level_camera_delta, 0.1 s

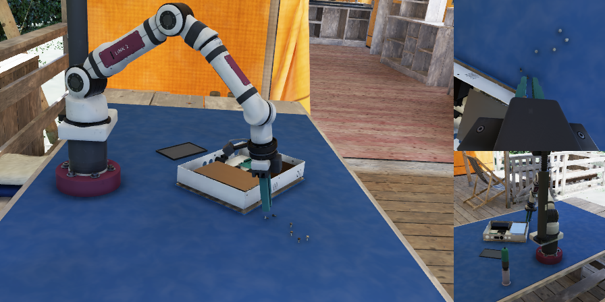R 137 511 1008, 18 98 10, -29 15 -95, 11. Camera 557, 3 35 94, 100 -8 0

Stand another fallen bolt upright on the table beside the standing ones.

R496503507489478507500
